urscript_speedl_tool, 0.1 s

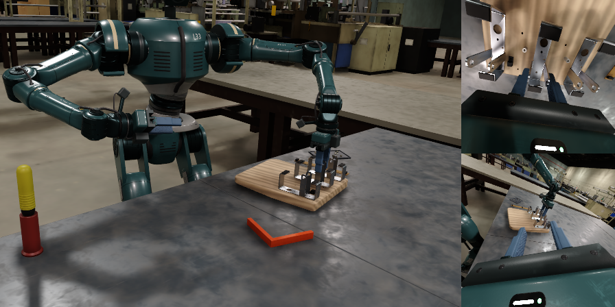R -140 331 1159, 85 11 51, 48 -57 -67, 49. L 322 493 1340, 0 100 0, 58 0 81, 36. Base. Camera 1353, 2 33 94, 100 -5 0

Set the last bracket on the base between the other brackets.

speedl(in_tool([0.000, 0.000, 0.000, 0.00, 0.00, 0.00]), a=5) # right
rq_move(142) # right
speedl(in_tool([0.000, 0.000, 0.020, 0.00, -0.01, 0.09]), a=5) # left
rq_move(195) # left
set_base([0.000, 0.000, 0.00])
